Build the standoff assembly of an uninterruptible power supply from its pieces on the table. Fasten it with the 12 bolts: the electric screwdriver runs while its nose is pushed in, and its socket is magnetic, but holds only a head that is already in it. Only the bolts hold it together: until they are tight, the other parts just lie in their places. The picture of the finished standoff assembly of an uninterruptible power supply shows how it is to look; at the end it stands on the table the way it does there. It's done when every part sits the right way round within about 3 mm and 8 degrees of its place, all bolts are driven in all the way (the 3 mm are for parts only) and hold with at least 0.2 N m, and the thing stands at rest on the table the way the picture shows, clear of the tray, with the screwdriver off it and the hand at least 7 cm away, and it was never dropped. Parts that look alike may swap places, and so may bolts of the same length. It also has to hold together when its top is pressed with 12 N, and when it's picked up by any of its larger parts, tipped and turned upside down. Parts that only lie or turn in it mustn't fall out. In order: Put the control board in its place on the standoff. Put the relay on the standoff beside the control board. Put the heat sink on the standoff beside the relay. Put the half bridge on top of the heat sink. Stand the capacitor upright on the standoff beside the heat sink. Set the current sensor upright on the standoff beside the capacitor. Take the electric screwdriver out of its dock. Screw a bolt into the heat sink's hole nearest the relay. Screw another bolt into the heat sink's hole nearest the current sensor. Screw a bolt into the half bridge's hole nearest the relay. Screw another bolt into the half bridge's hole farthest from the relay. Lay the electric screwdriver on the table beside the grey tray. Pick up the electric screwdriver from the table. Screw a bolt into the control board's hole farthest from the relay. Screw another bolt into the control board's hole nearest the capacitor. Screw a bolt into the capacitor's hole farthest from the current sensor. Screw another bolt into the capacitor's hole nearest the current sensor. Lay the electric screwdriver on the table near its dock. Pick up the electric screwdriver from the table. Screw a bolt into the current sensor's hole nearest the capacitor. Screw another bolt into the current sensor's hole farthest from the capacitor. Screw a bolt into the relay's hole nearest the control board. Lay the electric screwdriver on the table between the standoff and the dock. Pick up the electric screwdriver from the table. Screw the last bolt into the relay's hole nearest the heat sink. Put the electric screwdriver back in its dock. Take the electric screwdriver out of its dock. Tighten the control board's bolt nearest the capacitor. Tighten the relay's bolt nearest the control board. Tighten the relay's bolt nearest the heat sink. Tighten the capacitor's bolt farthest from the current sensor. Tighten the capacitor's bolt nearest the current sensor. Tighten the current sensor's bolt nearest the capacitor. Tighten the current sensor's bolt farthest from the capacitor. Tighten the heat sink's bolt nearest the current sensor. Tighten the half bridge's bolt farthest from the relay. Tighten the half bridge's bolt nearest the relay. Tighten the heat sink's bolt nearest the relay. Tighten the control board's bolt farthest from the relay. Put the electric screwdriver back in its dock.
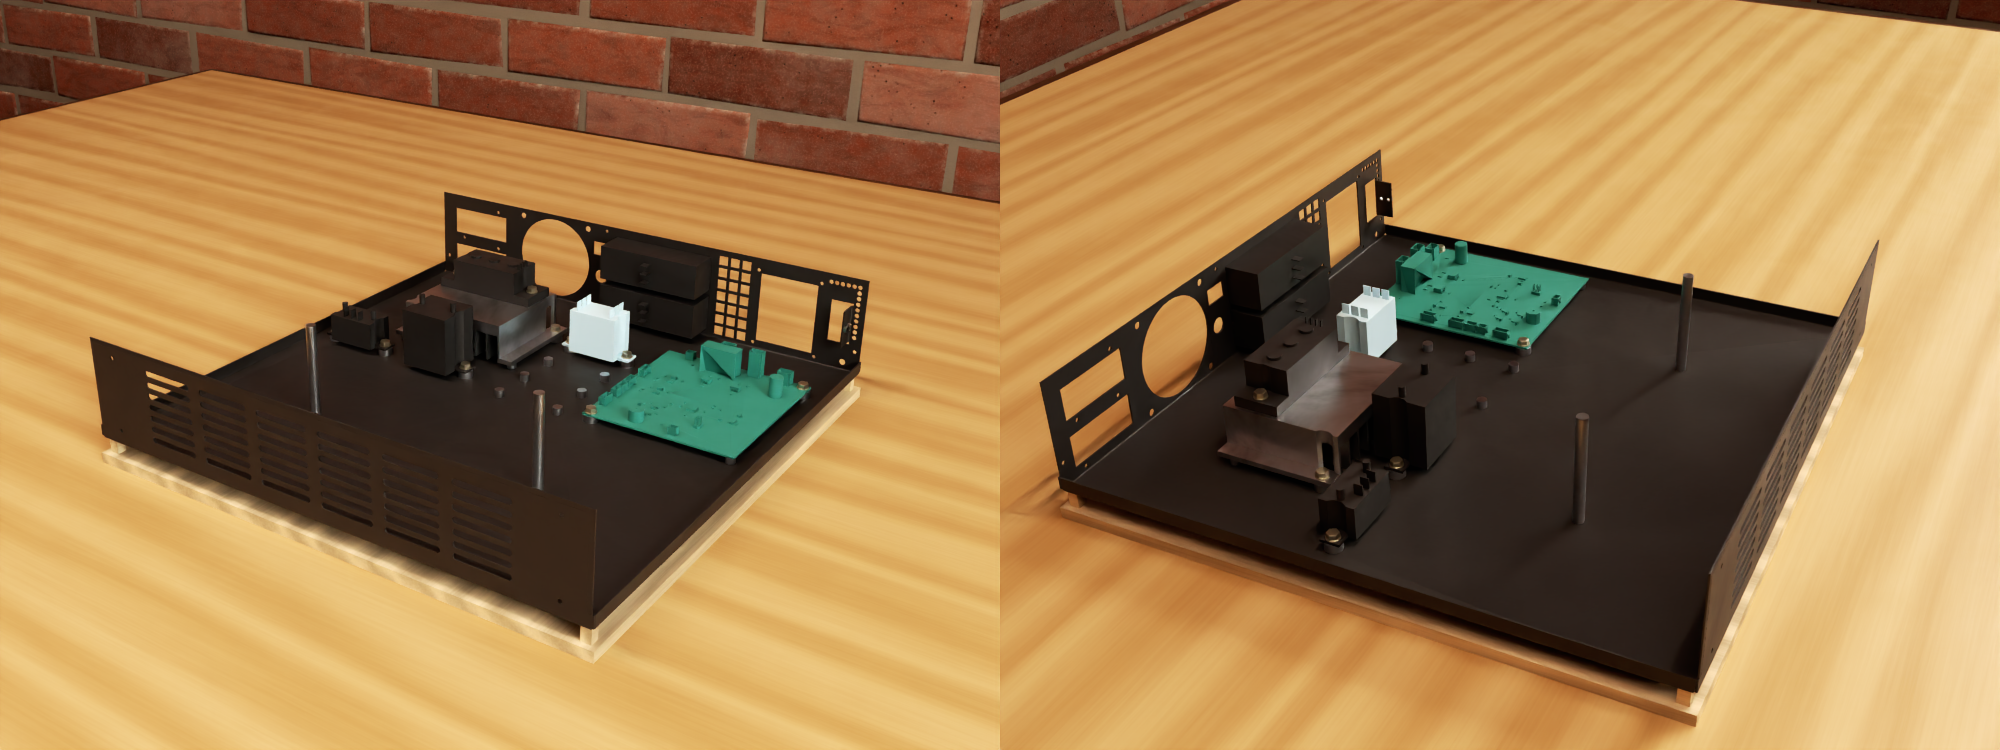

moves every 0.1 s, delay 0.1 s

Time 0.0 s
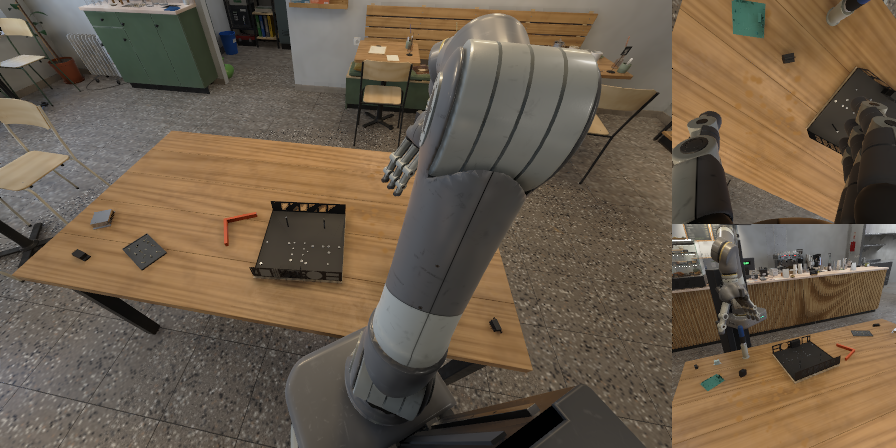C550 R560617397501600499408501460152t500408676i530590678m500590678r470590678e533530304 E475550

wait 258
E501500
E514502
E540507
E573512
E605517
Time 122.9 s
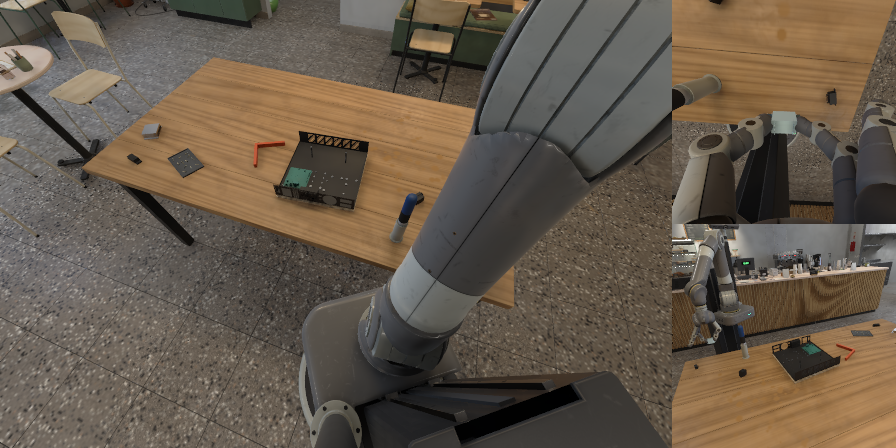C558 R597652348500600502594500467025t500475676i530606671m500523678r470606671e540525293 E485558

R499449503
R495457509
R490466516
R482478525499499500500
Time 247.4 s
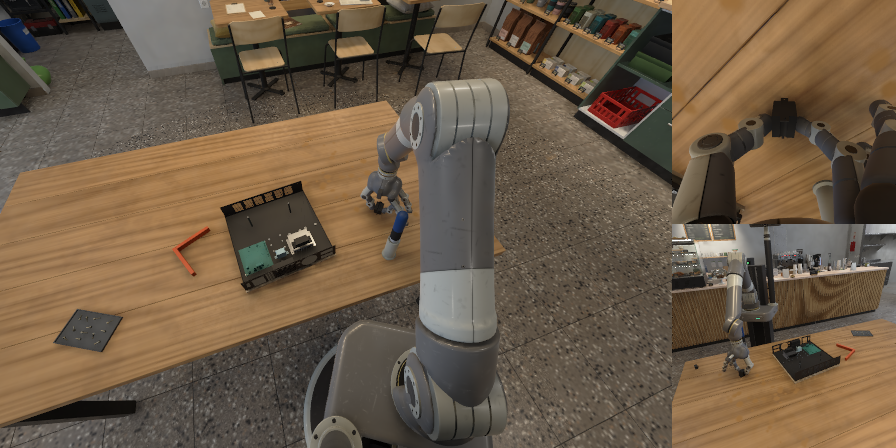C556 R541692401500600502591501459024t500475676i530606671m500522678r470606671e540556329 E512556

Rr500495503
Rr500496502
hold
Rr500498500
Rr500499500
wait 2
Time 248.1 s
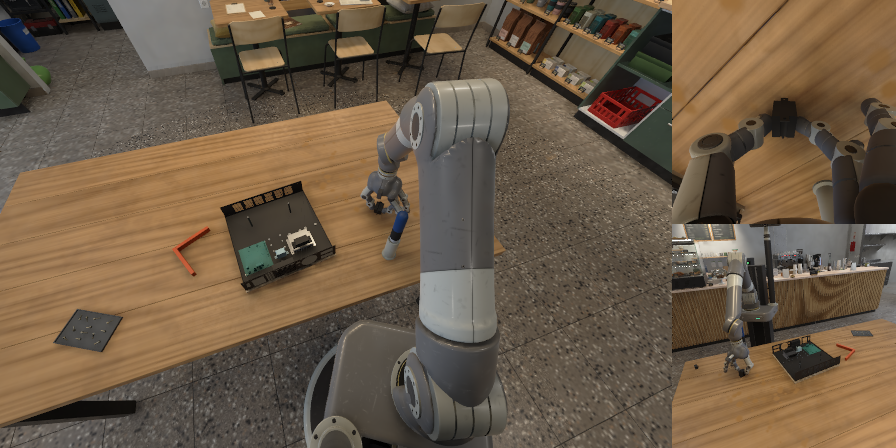C556 R541692401500600502591501459024t500475676i530600674m500522678r470600674e540556329 E512556

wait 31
R500498500
R500495500
R500489500e504495496
R500483500
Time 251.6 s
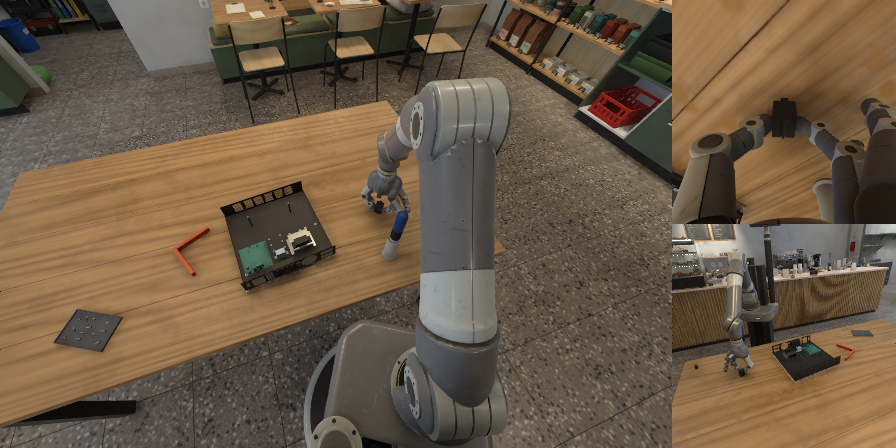C556 R541691400500600502591501459024t500475676i530600674m500522678r470600674e540555328 E512556

R500475500
R499467499
R499458499
R499452499
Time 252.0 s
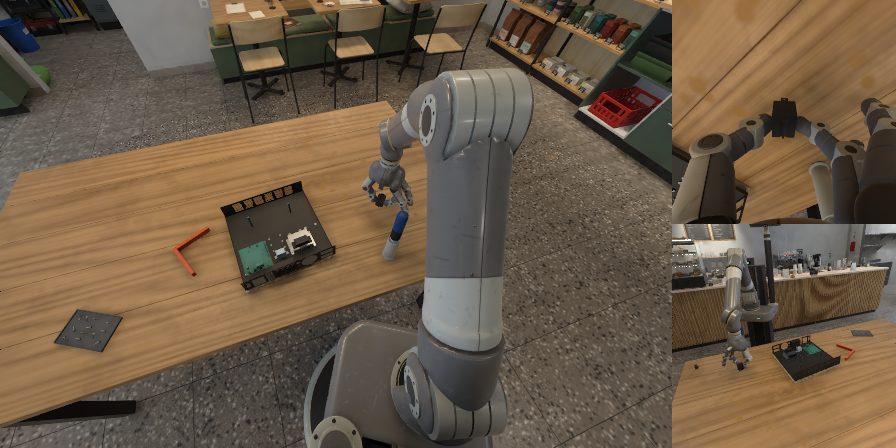C556 R541678400500600502591501459024t500475676i530600674m500522678r470600674e541550323 E512556

R500450499
R501450500
R501449501
R500448501
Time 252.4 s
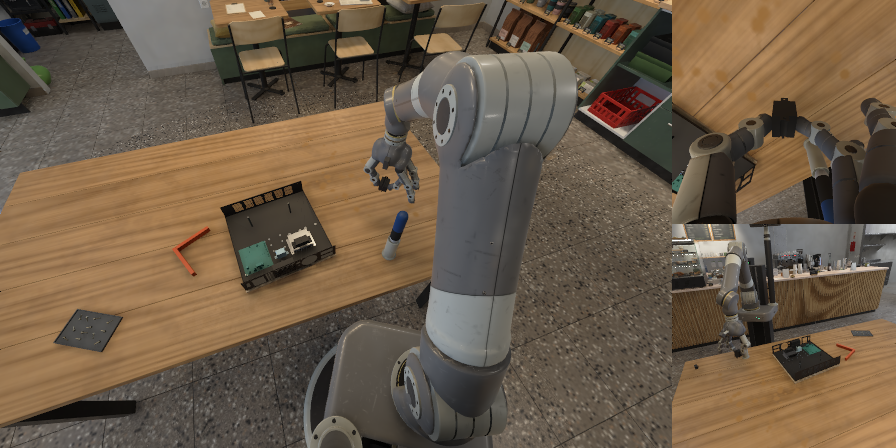C556 R541653400500600502591501459024t500475676i530600674m500522678r470600674e541541311 E512556

R501448501
R501449501
R500454501499503500500
R499460501499506500500
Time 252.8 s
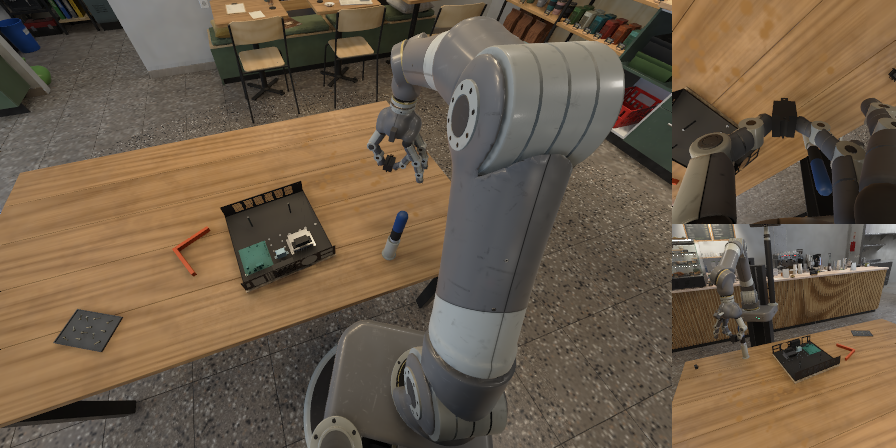C556 R541631400500600502590501457024t500475676i530600674m500522678r470600674e541536305 E512556

R498470502499512500500
R498479504499518500500
R497489505499523500500
R497496505500528500500
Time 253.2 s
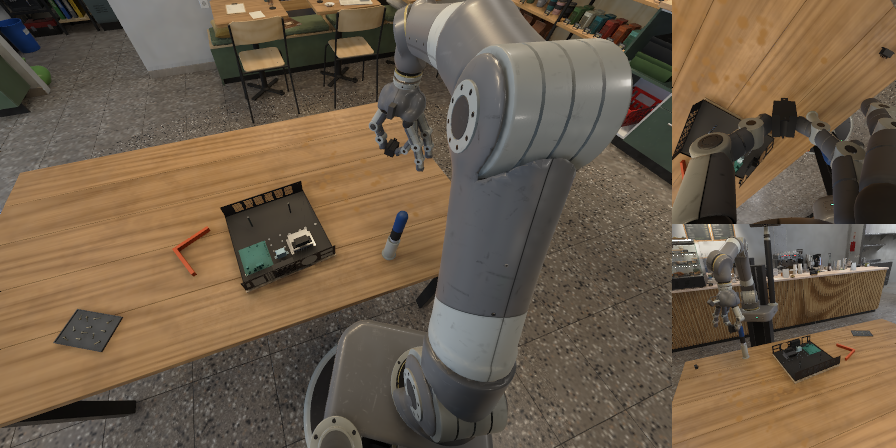C556 R540621402500600501576501435024t500475676i530600674m500522678r470600674e540536304 E512556

R497499504500530500500
R497500504500530500500
R496502504500529500500
R496505504500528500500
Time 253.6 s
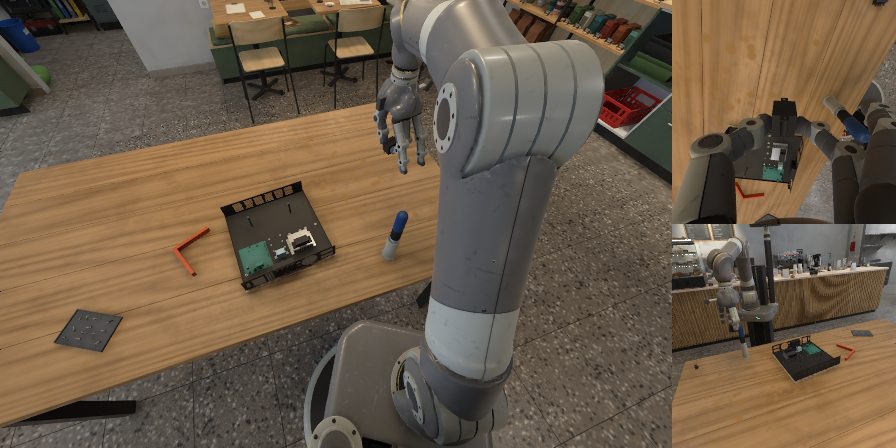C556 R539621403500600501544501410024t500475676i530600674m500522678r470600674e538537305 E512556

R497512504500524500500
R498521503501518500500
R499533502501511500500e499504506
R498542500500505500500
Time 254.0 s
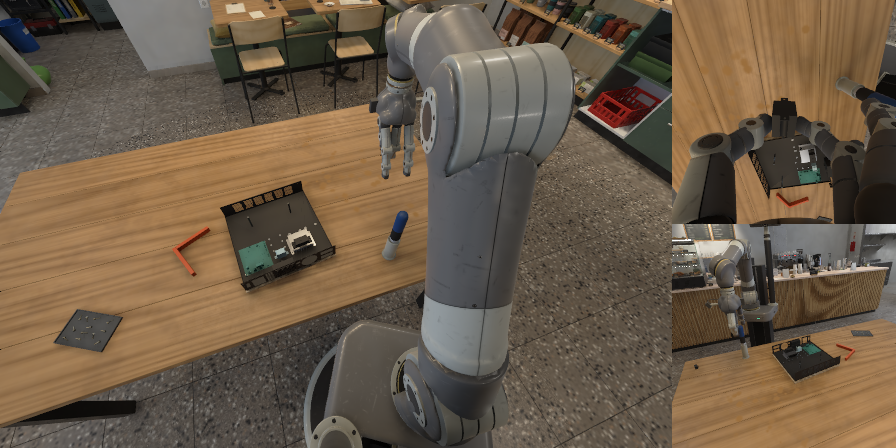C556 R538628405501600501513501401024t500475676i530600674m500522678r470600674e535539308 E512556

R500548500
R500550500
R500550500501500500500
R500550499
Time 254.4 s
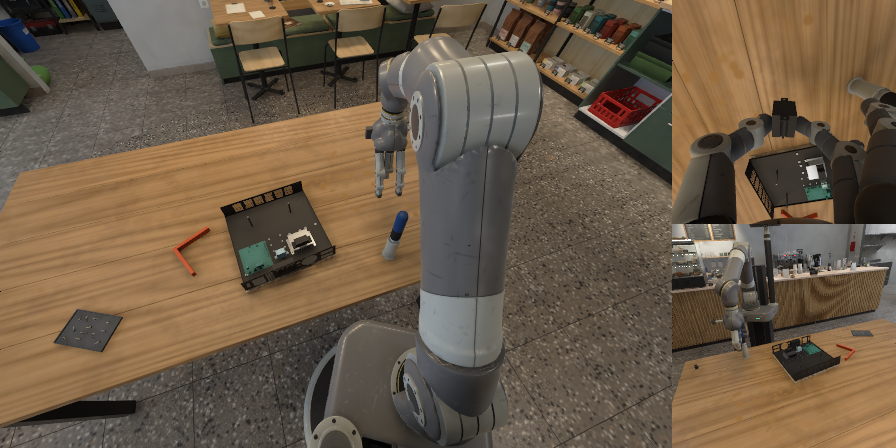C556 R537652405501600501510501400023t500475676i530600674m500522678r470600674e534544315 E512556

R500548499
R500545499
R501540499e501513515
R501536499
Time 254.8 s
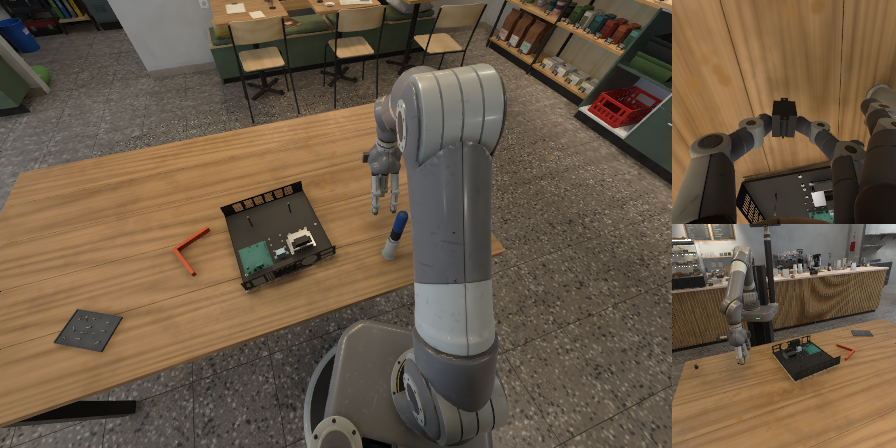C556 R537671405501600501510501400023t500475676i530600674m500522678r470600674e533549320 E512556

R501529500
R500524500
R500521500
R500519499
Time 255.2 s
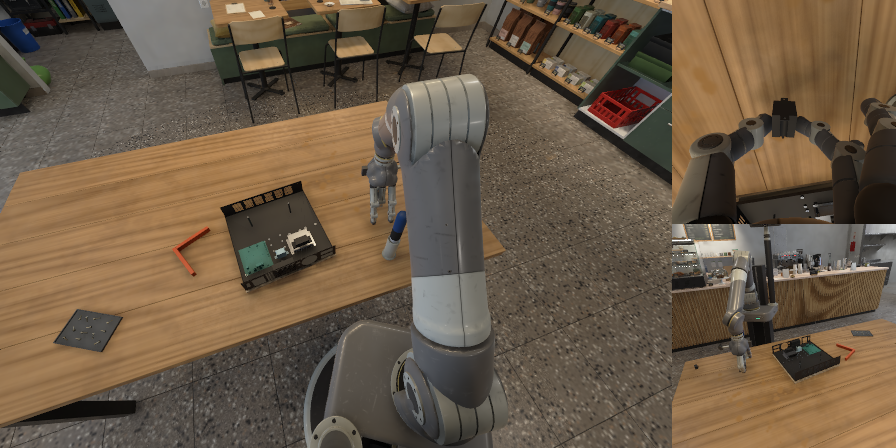C556 R538684405501600501510501401023t500475676i530600674m500522678r470600674e532555327 E512556

R500515499
R500512500
R500509500
R500506501
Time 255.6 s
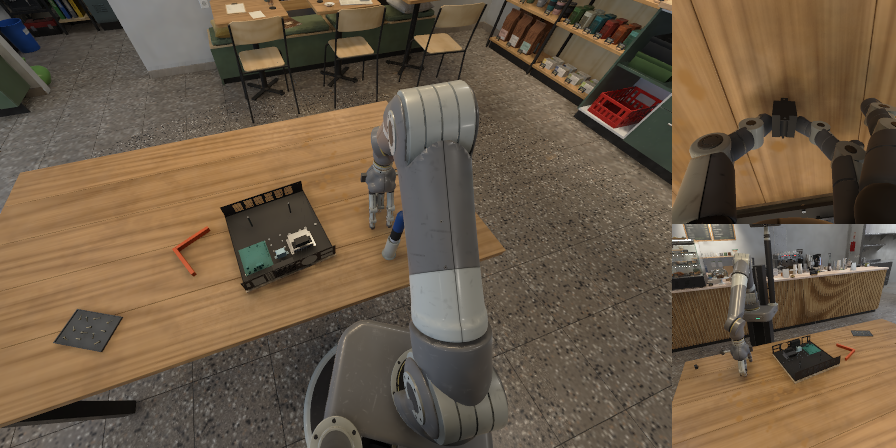C556 R538690405501600501510501401023t500475676i530600674m500522678r470600674e532558329 E512556

hold
hold
hold
R500500499
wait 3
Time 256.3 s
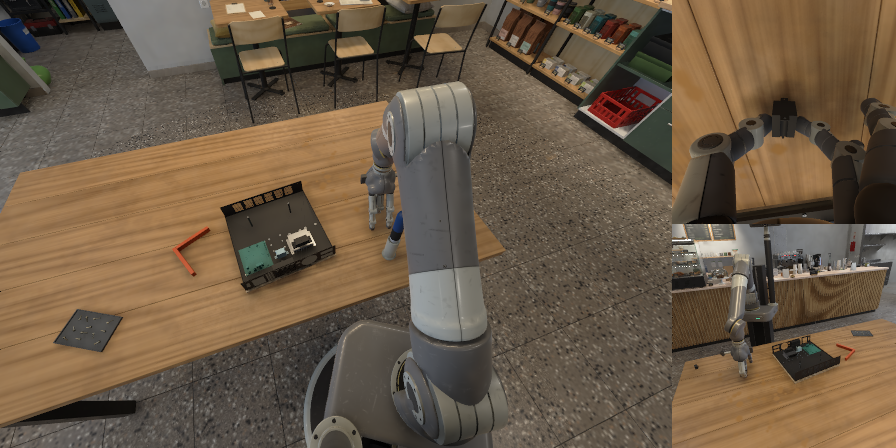C556 R537691405501600501510501401023t500475676i530600674m500522678r470600674e532558330 E512556

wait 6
R500500500
R500501500
R500503500
R500504500
hold
hold
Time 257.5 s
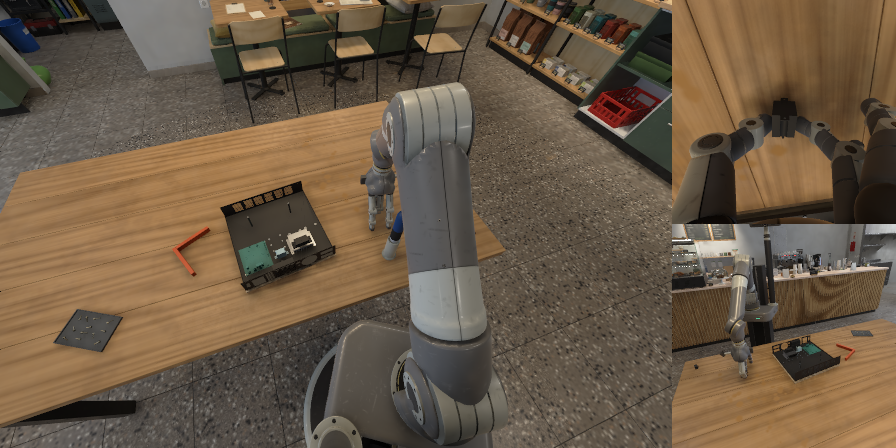C556 R537692405501600501510501401023t500475676i530600674m500522678r470600674e532559330 E512556

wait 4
Rt500502499m500496499
Rt500499500m500501500
Rt500498500m500502500
Rt500497500m500503500
Rt500496500m500504500
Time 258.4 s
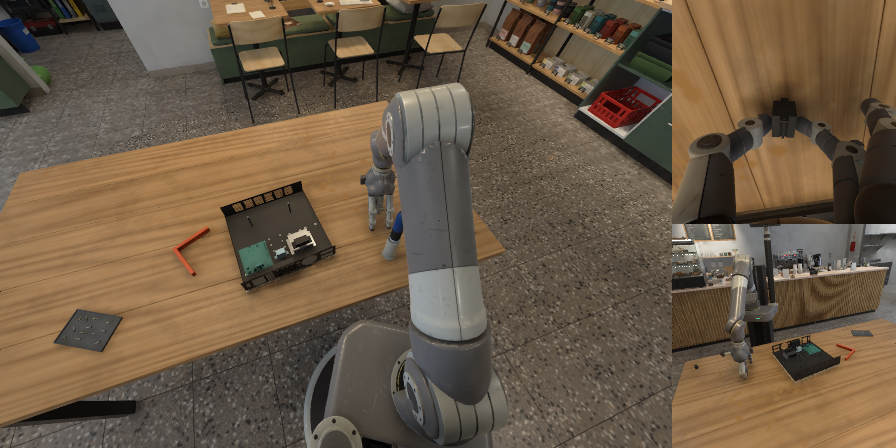C556 R537692405501600501510501401027t500473676i530600674m500524678r470600674e532559330 E512556

Rt500495500i500508496m500505500r500508496
Rt500497500i500515491r500516490
Ri500516490r500519488
Ri500515489r500515490
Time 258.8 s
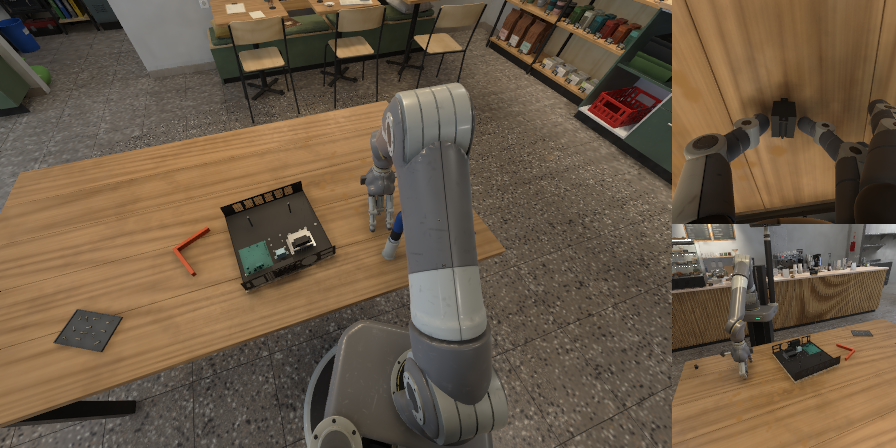C556 R537692405501600501510501401036t500469676i530610669m500528678r470610668e532559330 E512556

Ri500511491r500510492
Ri500508493r500505495
Rr500503497
Rr500503498
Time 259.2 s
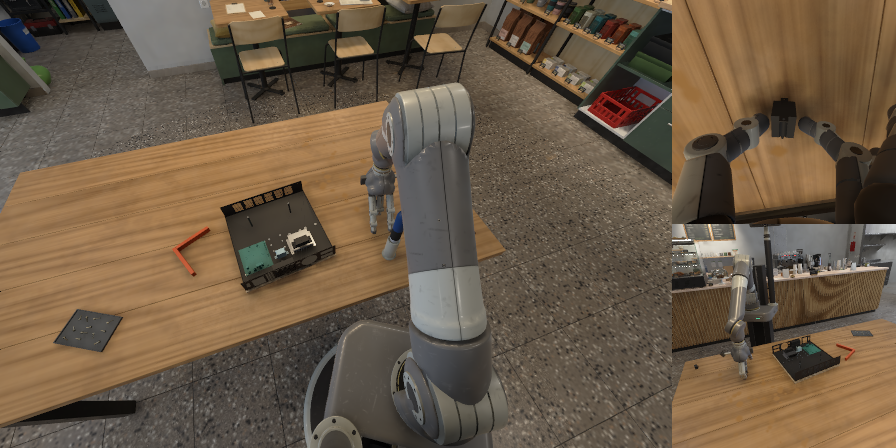C556 R537692405501600501510501401036t500469676i530623658m500529678r470622659e532559330 E512556

Ri500501499
hold
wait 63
R500500500500501499500t500497500m500503500
R500500500500501495500
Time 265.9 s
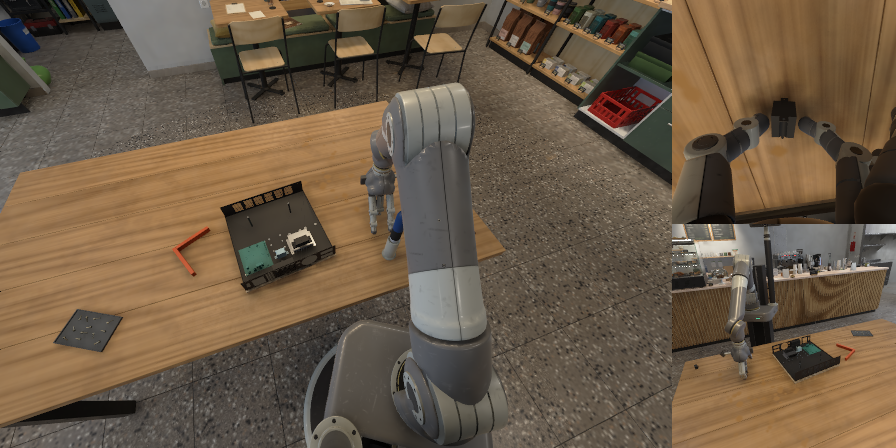C556 R537692405501600501510501401036t500469676i530624657m500529678r470625657e532559330 E512556

R499500500500500491500t500498500m500502500
R496500500500500485500e468506497
R496501500501501480500
R496502500501501478500e443519493
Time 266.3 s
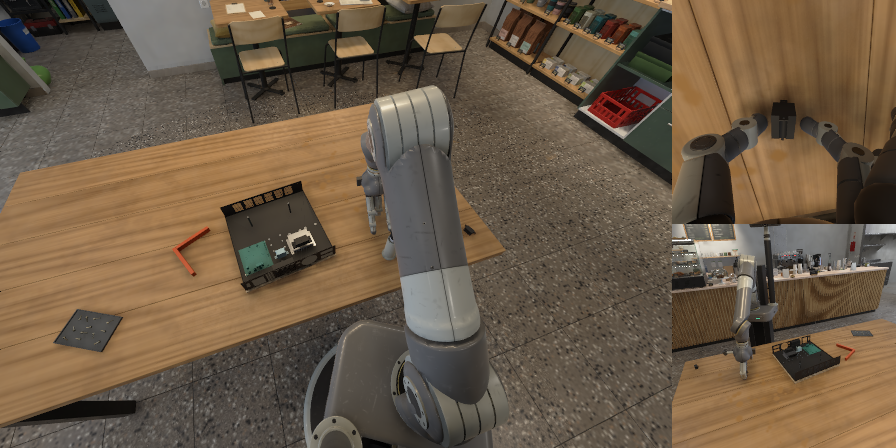C556 R537692405518598501509500400041t500467676i530624657m500531678r470625657e518562329 E512556

R496502500501501479500e437527490
R496501500501500481500e436532487
R496500500502500482500e439537485
R497501500502500482500e444542484
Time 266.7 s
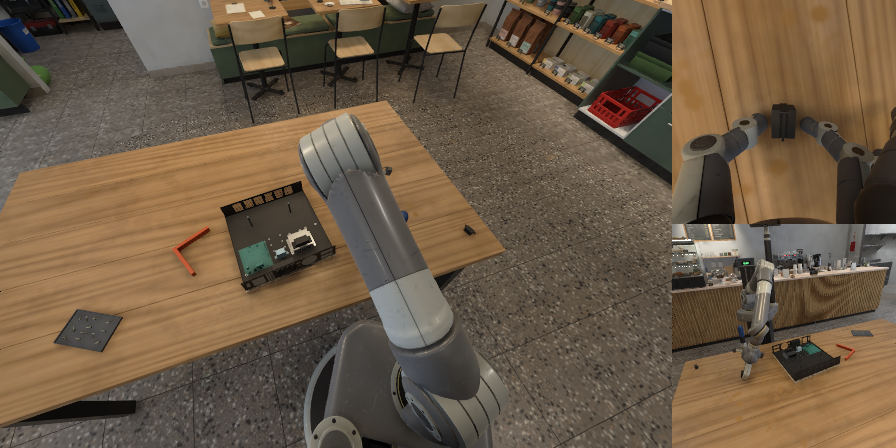C556 R536693405545589502508499400041t500467676i530624657m500531678r470625657e493575324 E512556

R497502500501500482500e450548484
R497501501501501483500e459546486
R498500501501500489500
hold
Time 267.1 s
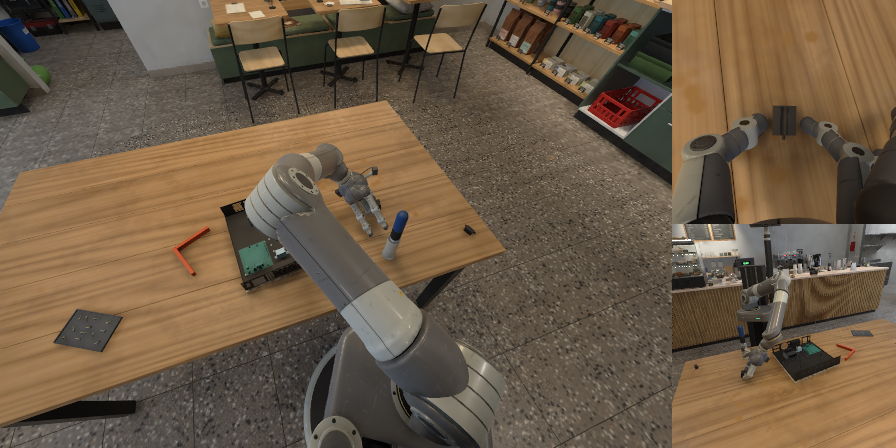C556 R535693405564577503507498400041t500467676i530624657m500531678r470625657e478589320 E512556

R501501499
hold
hold
hold
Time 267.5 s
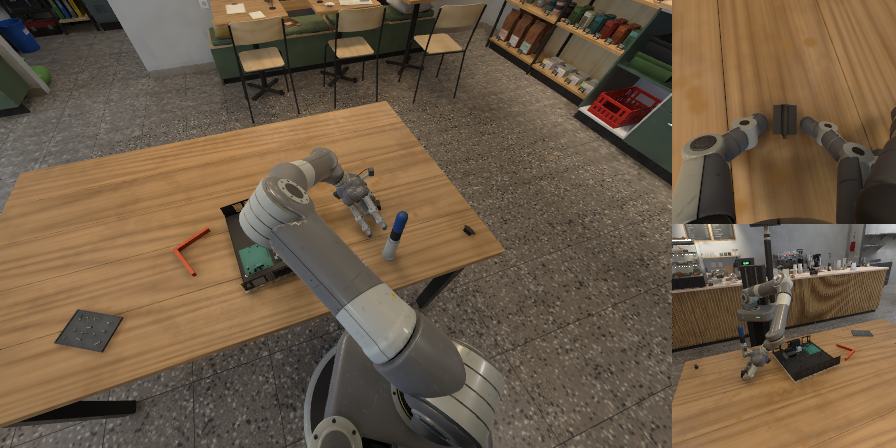C556 R535694405566575504507499400041t500467676i530624657m500531678r470625657e476592319 E512556

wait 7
Rt500501500m500498500
Rt500506500m500494500
hold
Rt500506500m500494500
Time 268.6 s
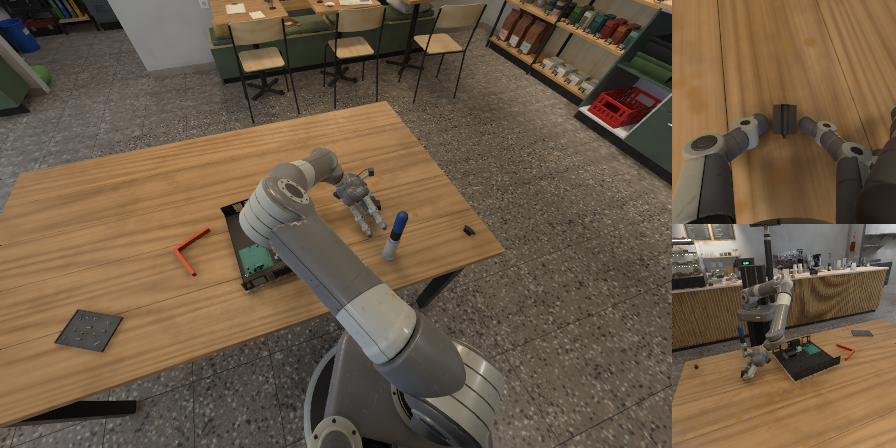C556 R535694405566575504507499400033t500470676i530624657m500527678r470625657e476592319 E512556

Rt500506500m500494500
Rt500506500m500494500
Rt500506500m500494500
Rt500502499m500496498
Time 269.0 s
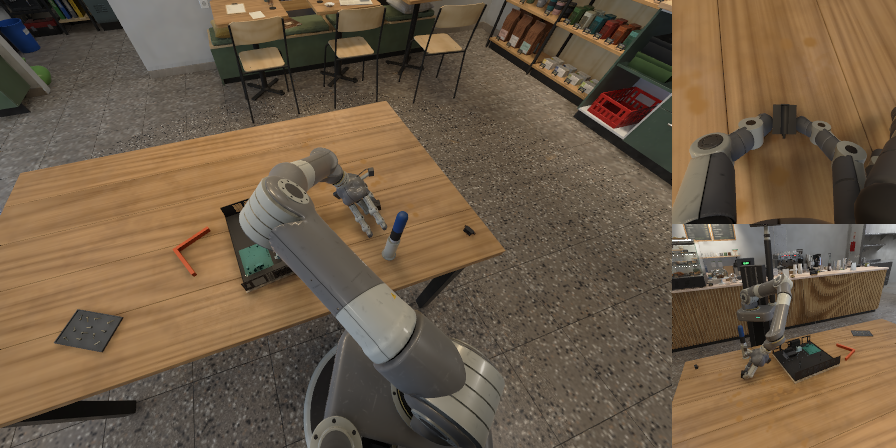C556 R535694405566575504507499400025t500475676i530624657m500523679r470625657e476592319 E512556

Rt500504498i500497503m500492497r500497502
Ri500494505m500491497r500493506
Rt500506498i500492506m500491497r500493506
Ri500492506r500492506
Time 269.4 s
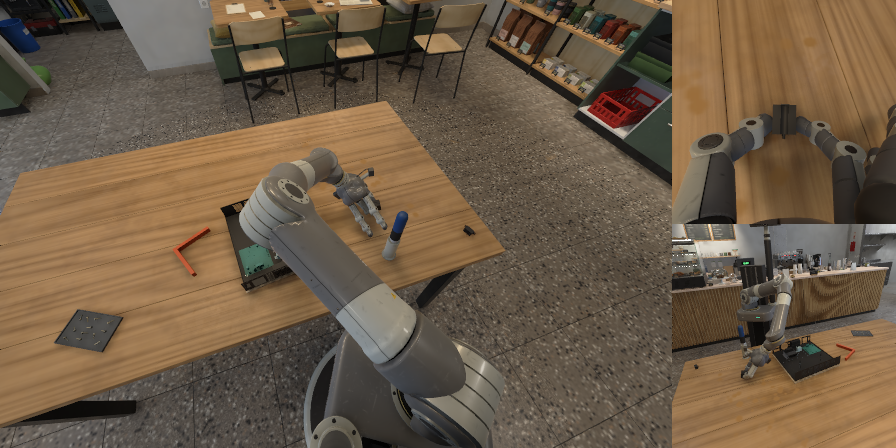C556 R535694405566575504507499400024t500475676i530621660m500522678r470620661e476592319 E512556

Ri500492506r500492506
Ri500493505r500492506
Ri500492505r500492505
Ri500492505r500493505
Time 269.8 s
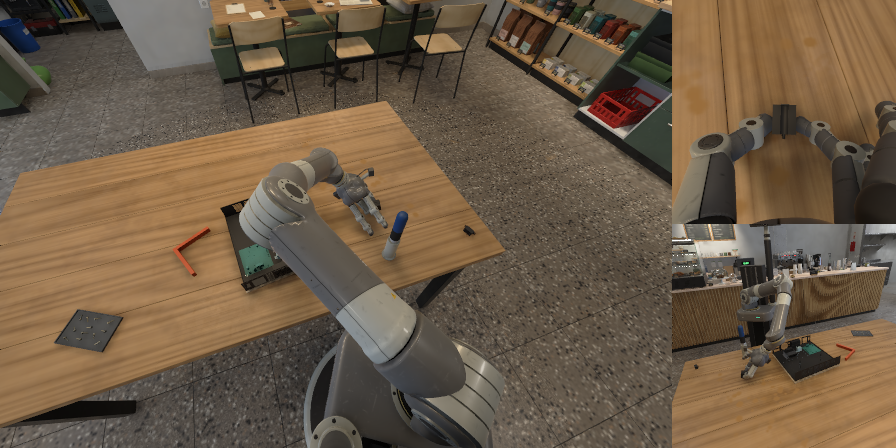C556 R535694405566575504507499400023t500475676i530610667m500522678r470610668e476592319 E512556

Ri500493504
Ri500495503r500495503
Ri500495503r500498501
Ri500496503r500499500
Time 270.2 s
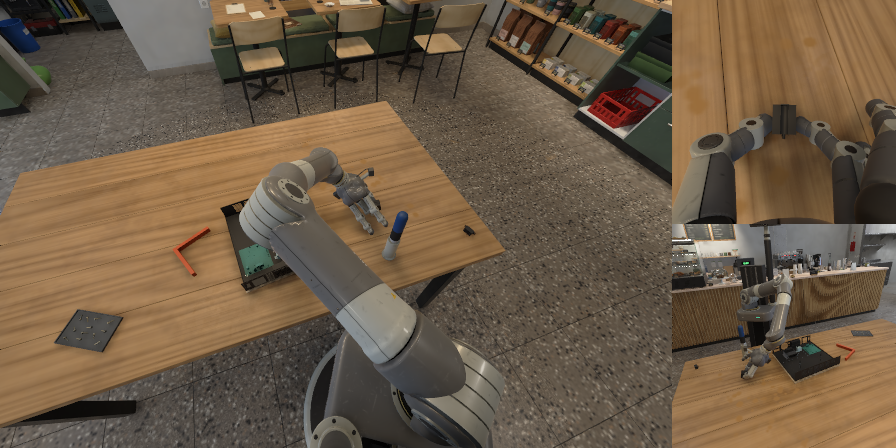C556 R535694405566575504507498400023t500475676i530604671m500522678r470606671e476592319 E512556

Rr500498501
Rr500497502
Rr500496502
hold
R501498500500500503500e502497500
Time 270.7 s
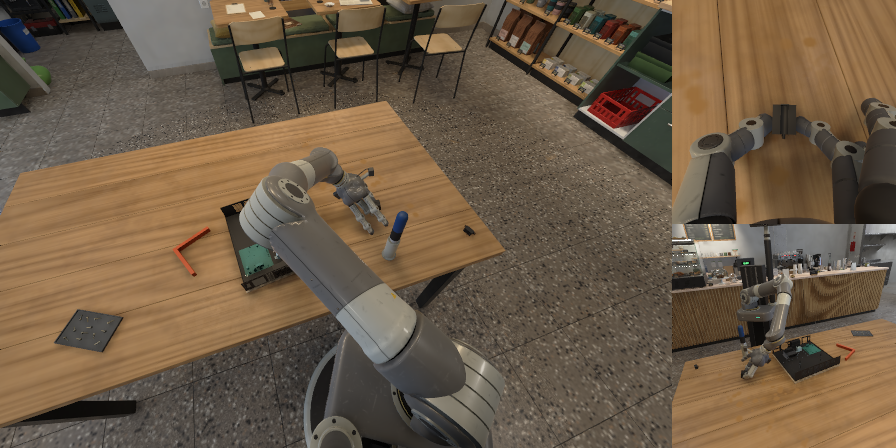C556 R535694405566575503507498400023t500475676i530600674m500522678r470605671e476592319 E512556

R503496500499500508500r500496502e506489501
R507493500499501515500r500496502e515479504
R509492501498501521500e528467509
R510492501497500524500r500498501
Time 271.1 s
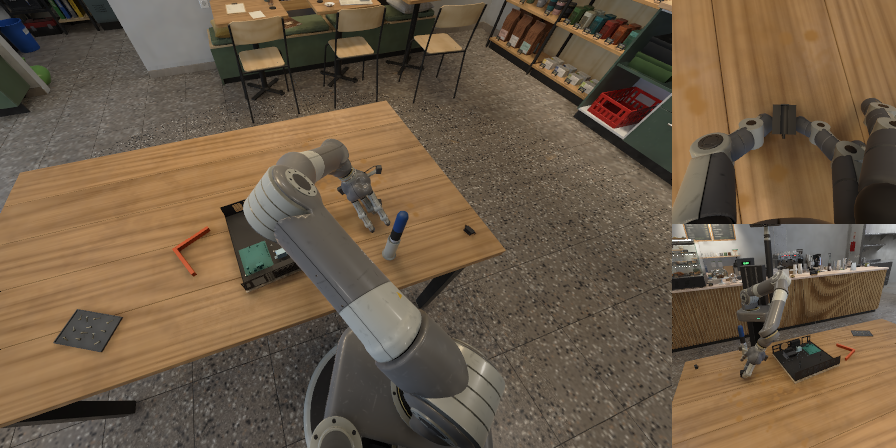C556 R537691405554584502507498400023t500475676i530600674m500522678r470601673e479586320 E512556

R511493502497500525500
R511495502497500525500
R511496502497500526500
R511496502497500526500
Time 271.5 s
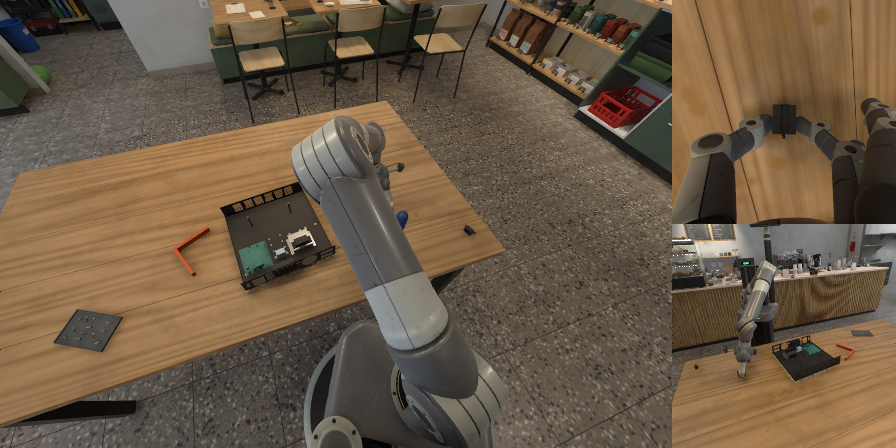C556 R541689406515599497508496400023t500475676i530600674m500522678r470600674e506568329 E512556

R511497501497500526500
R511499501497500526500
R512500502497500526500
R512501502497500526500
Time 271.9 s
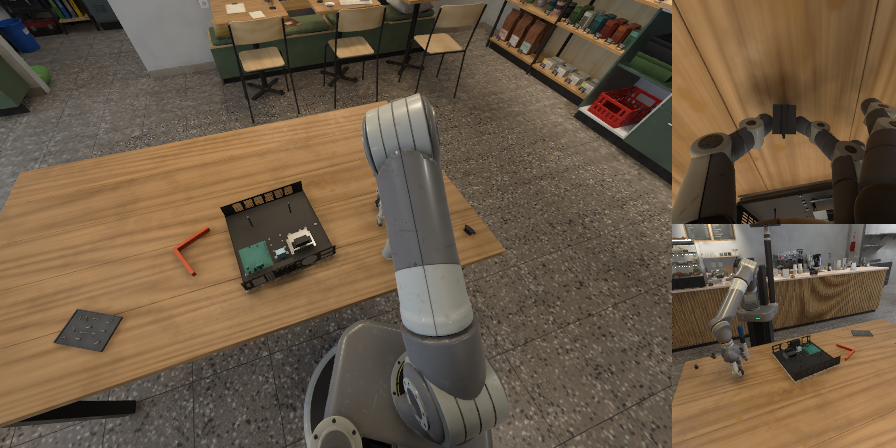C556 R545688406483598494510495401023t500475676i530600674m500522678r470600674e525565334 E512556

R511502501497500526500
R511504501497500523500
R511505501498500519500
R508505501499500508500
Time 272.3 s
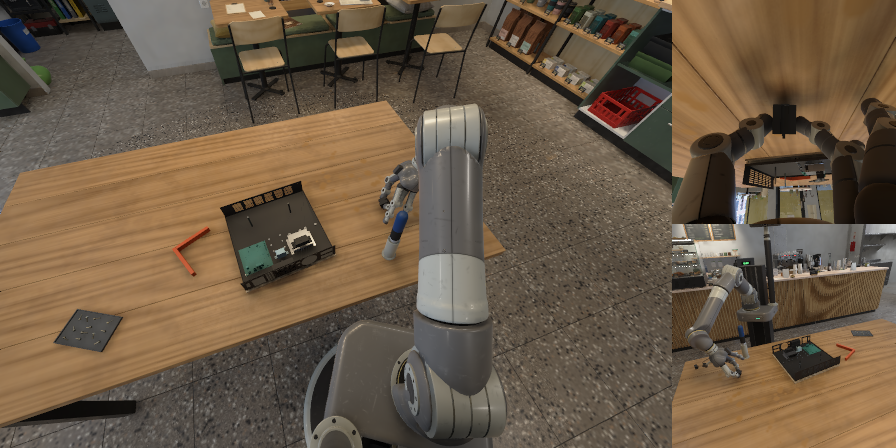C556 R549689407450586490512495401023t500475676i530600674m500522678r470600674e547572341 E512556

R504504500501500493500
R499503499502500482500
R498502499503500476500
R499502500503500474500m500493498
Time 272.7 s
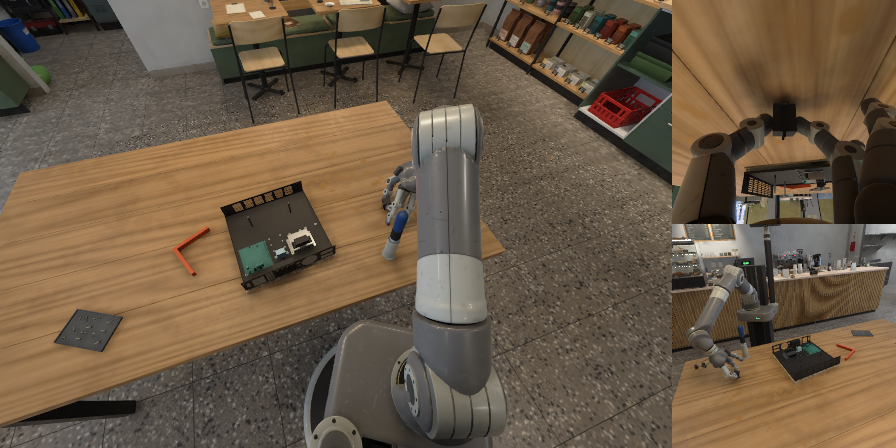C556 R551691407462592491511495401021t500476676i530600674m500520678r470600674e546573341 E512556

R498502500503500474500
R499502500503500478500
R499501500502500483500
R500500500501500489500
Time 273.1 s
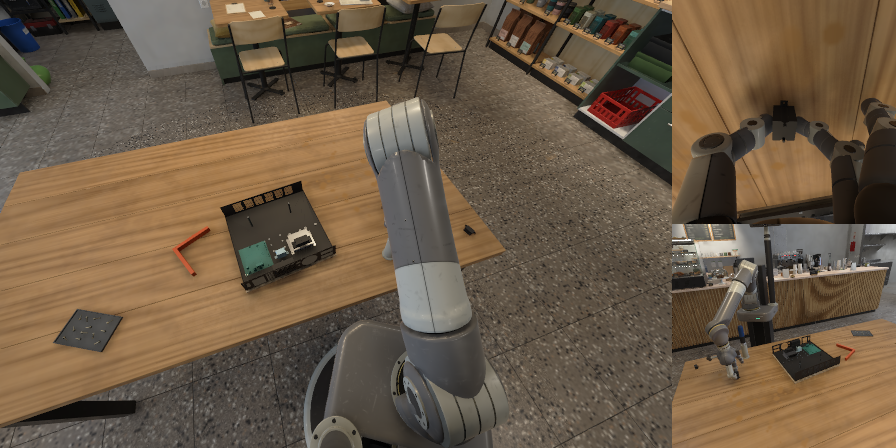C556 R551692407494600495510496401019t500477676i530600674m500519677r470600674e526568336 E512556

R500500500501500494500
hold
hold
hold
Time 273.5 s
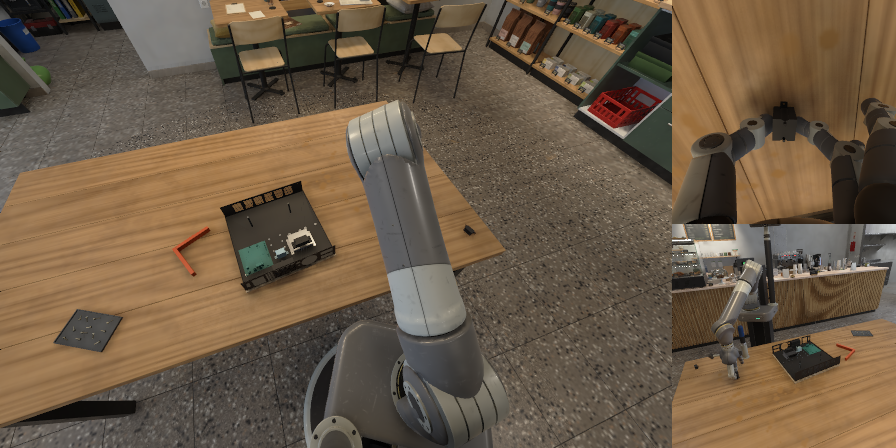C556 R551692407502600496509496400019t500477676i530600674m500520677r470600674e519568334 E512556

hold
hold
Rt500505499
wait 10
Rm500495499
Rt500502499m500497499
Rt500499500m500499500
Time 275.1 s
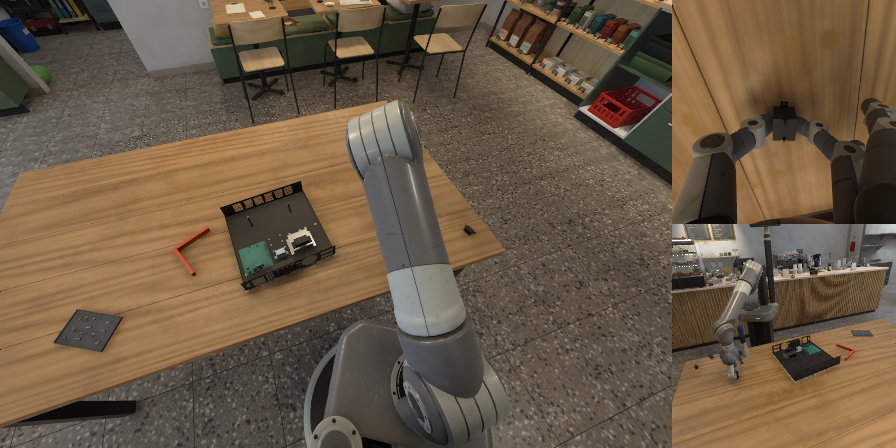C556 R551692407502600496509496400019t500477676i530600674m500520678r470600674e519568334 E512556

Rt500498500m500501500
Rt500497500m500503500
Rt500496500m500504500
Rt500494500i500507496m500506500r500507496
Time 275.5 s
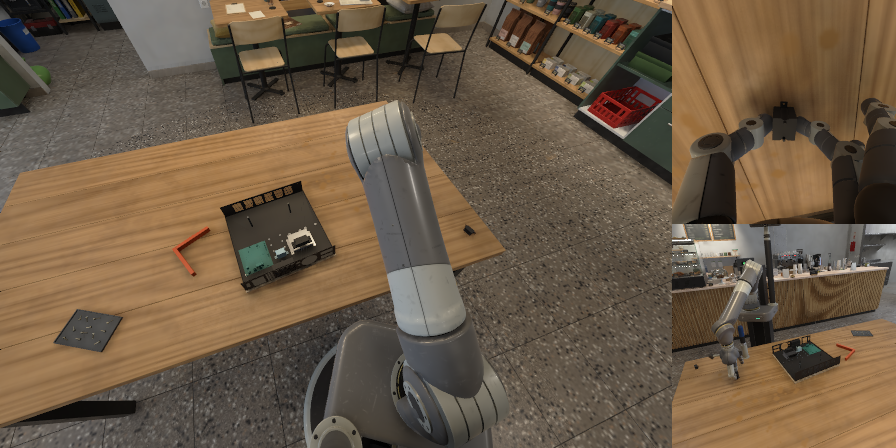C556 R551692407502600496509496401024t500475676i530600674m500522678r470600674e519568334 E512556

Ri500515490m500505500r500515491
Rt500497500i500516490m500504500r500518488
Ri500515489r500515489
Ri500511492r500511492
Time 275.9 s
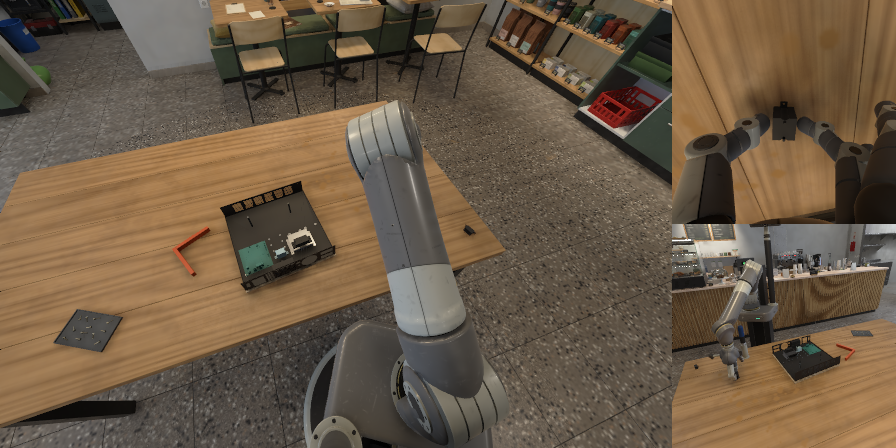C556 R551692407502600496509496401034t500470676i530616664m500528678r470617663e519568334 E512556

Ri500508494r500507495
Rr500504497
Rr500501499
Ri500502498
